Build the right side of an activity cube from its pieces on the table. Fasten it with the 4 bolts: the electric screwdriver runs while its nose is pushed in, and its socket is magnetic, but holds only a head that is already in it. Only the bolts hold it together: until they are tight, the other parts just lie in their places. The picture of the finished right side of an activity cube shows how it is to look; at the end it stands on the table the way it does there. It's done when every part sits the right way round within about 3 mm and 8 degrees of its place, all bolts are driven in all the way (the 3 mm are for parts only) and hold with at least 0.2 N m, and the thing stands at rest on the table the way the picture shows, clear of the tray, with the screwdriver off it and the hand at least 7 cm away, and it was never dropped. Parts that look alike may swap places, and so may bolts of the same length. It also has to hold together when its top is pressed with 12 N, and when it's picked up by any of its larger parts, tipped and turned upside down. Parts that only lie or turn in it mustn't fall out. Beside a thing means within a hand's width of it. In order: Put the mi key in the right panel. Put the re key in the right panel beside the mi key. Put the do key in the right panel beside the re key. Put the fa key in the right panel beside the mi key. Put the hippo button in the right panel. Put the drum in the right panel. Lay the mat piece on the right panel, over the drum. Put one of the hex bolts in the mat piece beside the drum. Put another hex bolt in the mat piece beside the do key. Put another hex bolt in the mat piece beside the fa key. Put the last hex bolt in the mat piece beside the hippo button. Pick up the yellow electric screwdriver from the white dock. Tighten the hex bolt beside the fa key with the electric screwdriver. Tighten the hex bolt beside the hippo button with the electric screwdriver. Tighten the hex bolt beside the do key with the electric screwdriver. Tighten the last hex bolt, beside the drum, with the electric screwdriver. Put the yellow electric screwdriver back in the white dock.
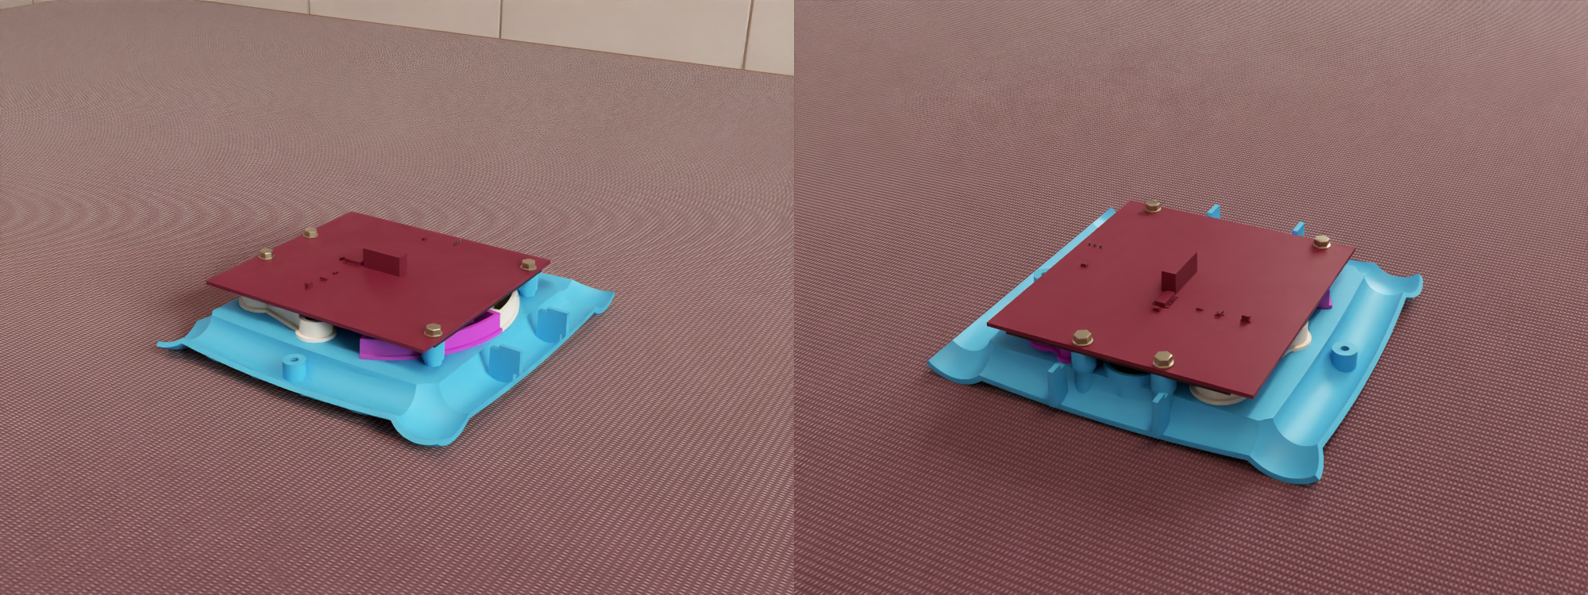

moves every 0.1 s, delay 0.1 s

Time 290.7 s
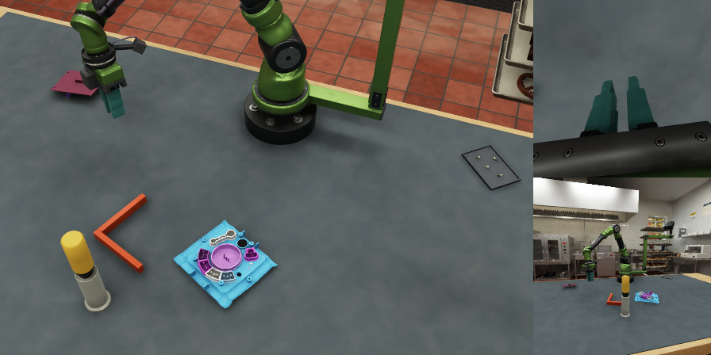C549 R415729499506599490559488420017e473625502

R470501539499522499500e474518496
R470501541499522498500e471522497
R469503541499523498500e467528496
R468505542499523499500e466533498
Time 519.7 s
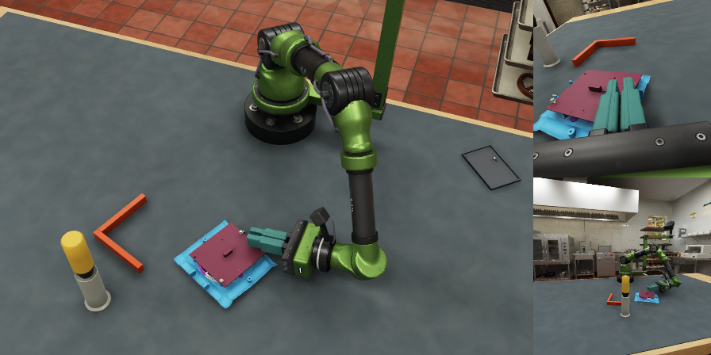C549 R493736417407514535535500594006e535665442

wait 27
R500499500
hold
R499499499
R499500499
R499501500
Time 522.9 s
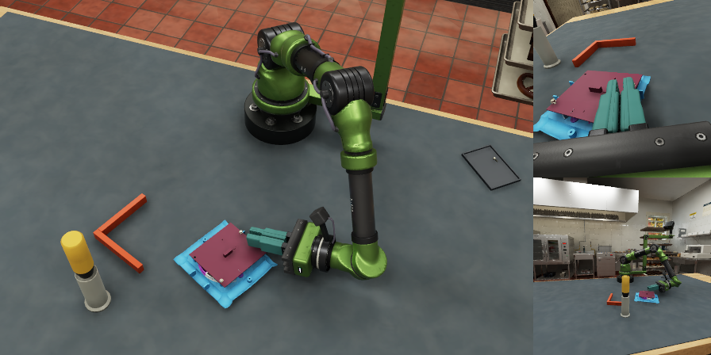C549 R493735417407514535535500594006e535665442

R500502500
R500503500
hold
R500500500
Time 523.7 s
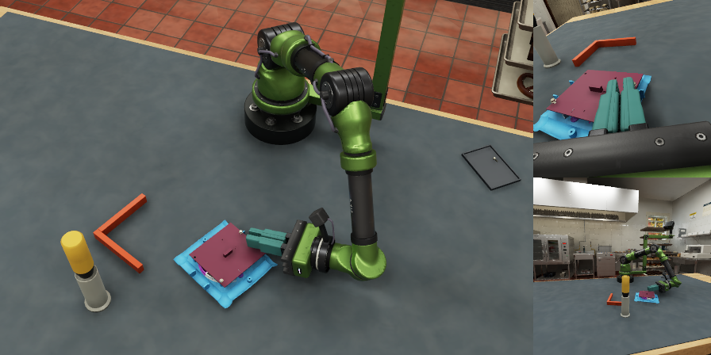C549 R493736417407514535535500594006e535665442

hold
hold
hold
hold
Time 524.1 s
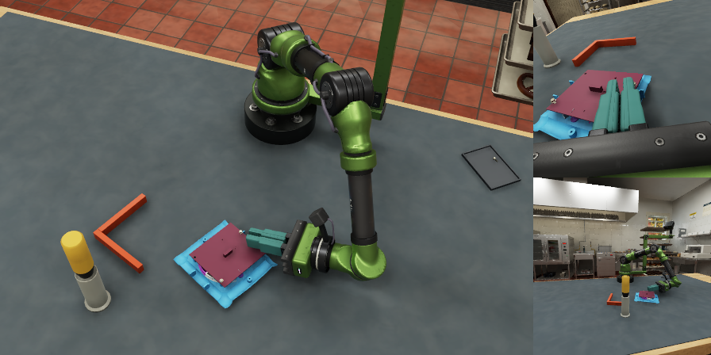C549 R493736417407514535535500594006e535665442

hold
hold
hold
hold
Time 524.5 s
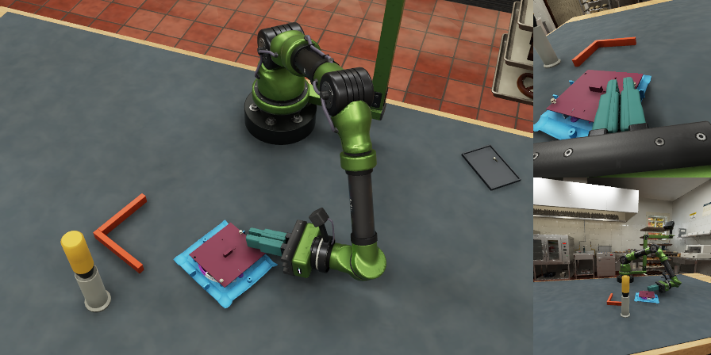C549 R493736417407514535535500594006e535665442

hold
hold
hold
hold
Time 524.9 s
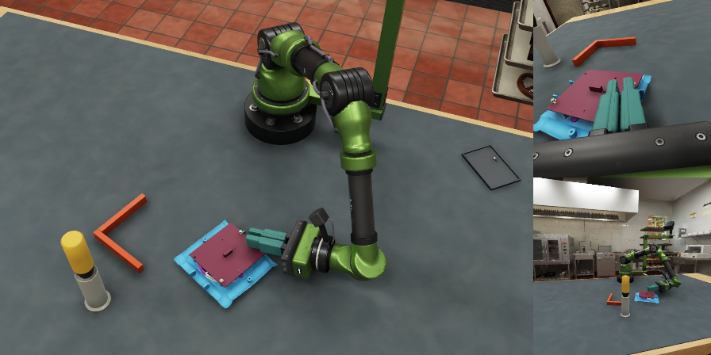C549 R493736417407514535535500594006e535665442

hold
hold
hold
hold
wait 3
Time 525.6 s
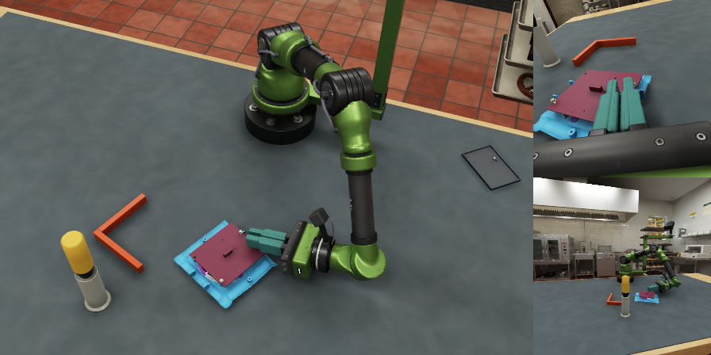C549 R493736417407514535535500594006e535665442

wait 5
R500499500
R500498500
R499499501
hold
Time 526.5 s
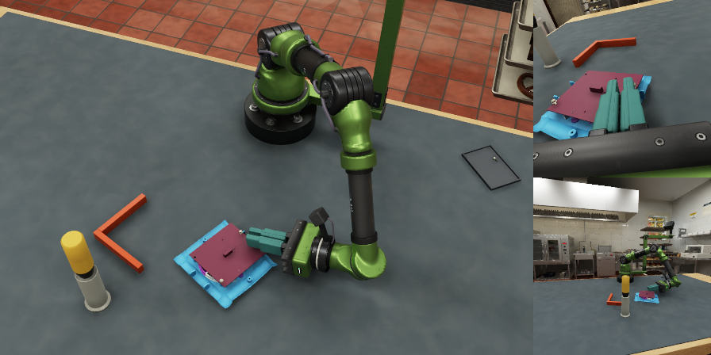C549 R493735417407514535535500594006e535665442

R499501501
R500502500
R500502500
R500502500
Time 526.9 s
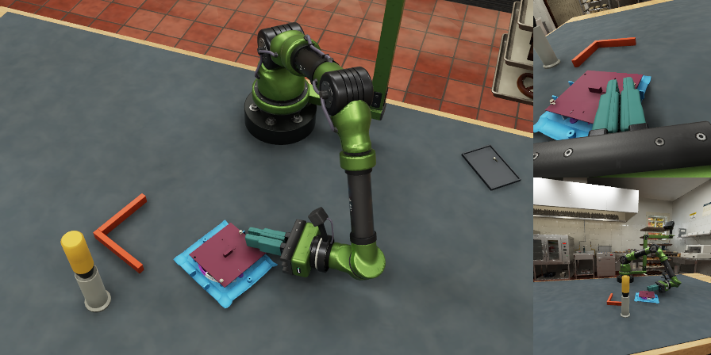C549 R492736417407514535535500594006e535665442

hold
R500500500500500500500
hold
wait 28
R500500500500500499500
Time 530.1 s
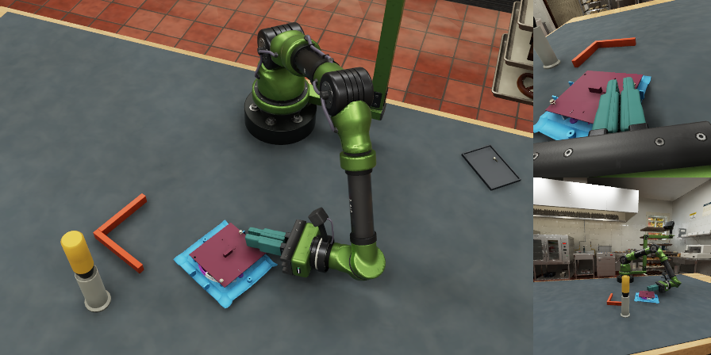C549 R492736417407513535535500594006e535665442

R500499500
hold
R501499499
R501500499
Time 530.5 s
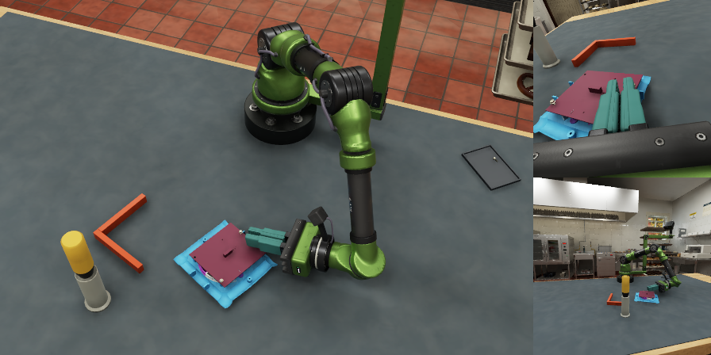C549 R492735417407514535535500594006e534665442

R501502500
hold
R500502500
hold
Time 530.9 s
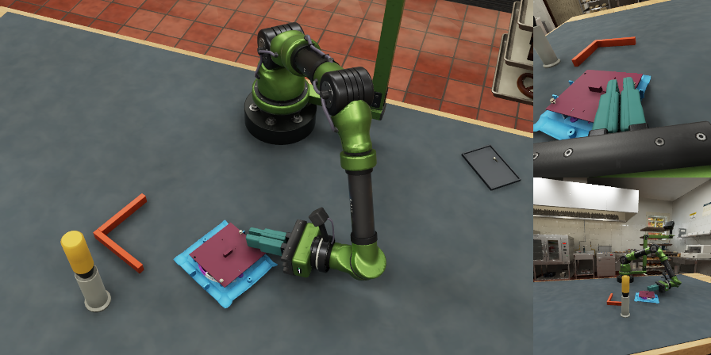C549 R493736417407514535535500594006e535665442

R500500500
hold
hold
hold
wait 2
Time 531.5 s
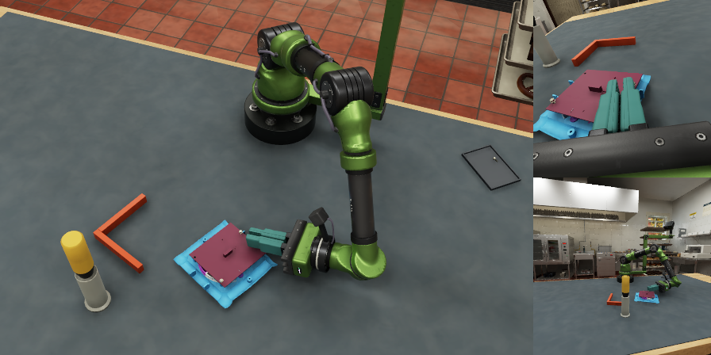C549 R493736417407514535535500594006e535665442

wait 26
R500499500
R499499500
R499499499
R498500499
hold
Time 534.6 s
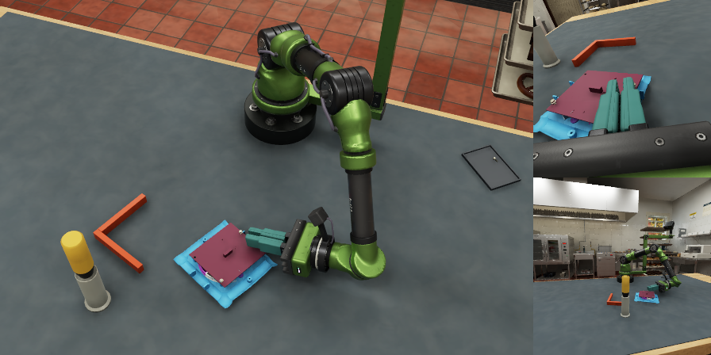C549 R492735417407514535535500594006e535665442

R500501500
hold
R501501500
R500502500
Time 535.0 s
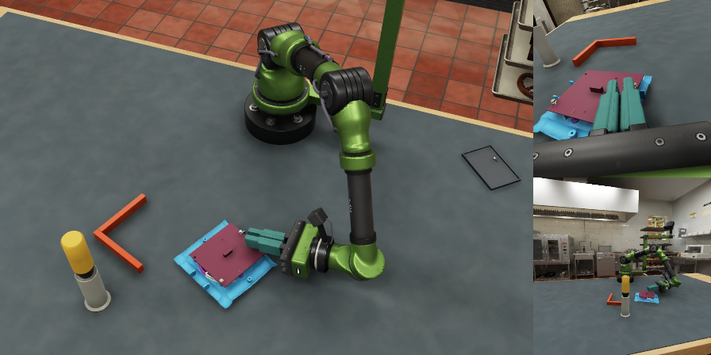C549 R492736416407514535535500594006e535665442

hold
R500500500
hold
hold
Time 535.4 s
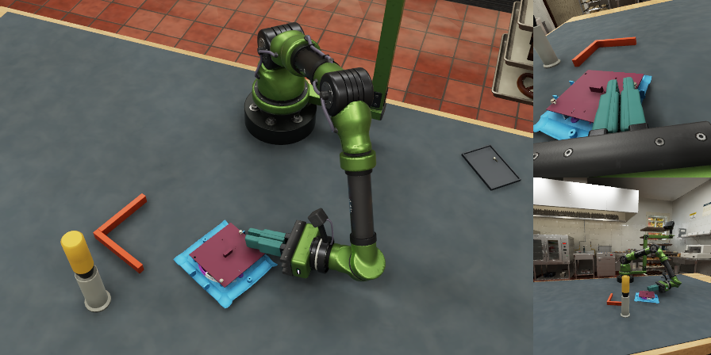C549 R492736416407514535535500594006e535665442

hold
hold
hold
hold
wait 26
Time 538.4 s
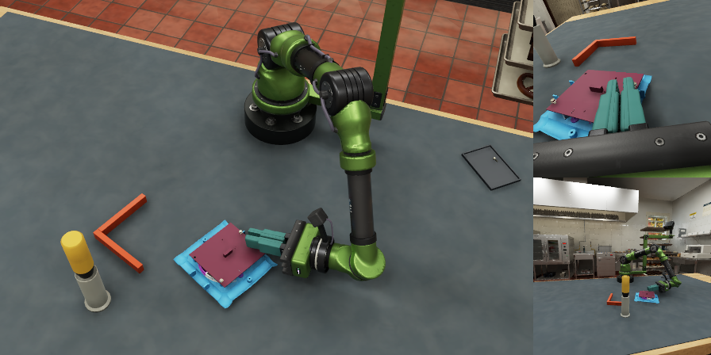C549 R492736417407514535535500594006e535665442

hold
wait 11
R501499500499500500500
R504497501498499499500
R511495504496497498500
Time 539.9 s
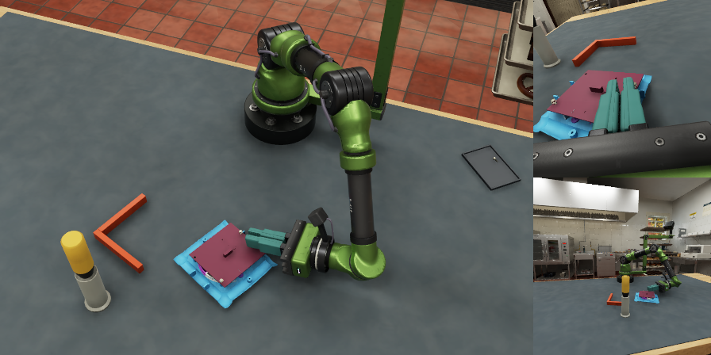C549 R493735417407515534535500594006e535665442

R519494507494496496500
R529495510491495493500
R538497512488494491500
R545498514487493489500
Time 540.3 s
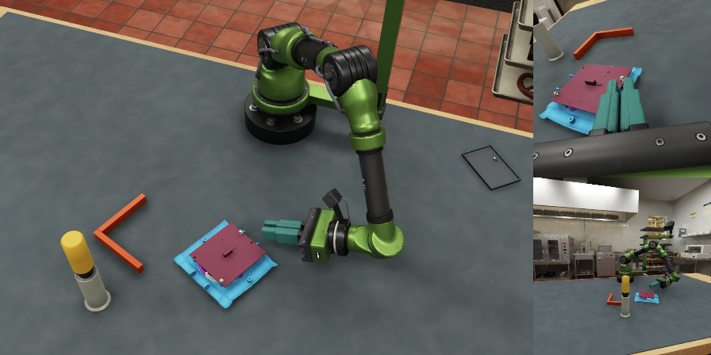C549 R502733420407525526529508595006e536658446

R547499516487493488500
R548499517487493487500
R550500518488494487500
R551501518489495486500e502485514
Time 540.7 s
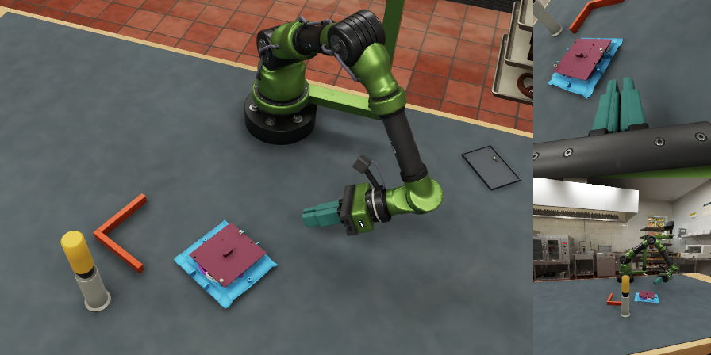C549 R523733427411545508521523595006e538647454

R551501519491495485500
R550501519492496485500
R550501519493497485500
R550502519495497485500
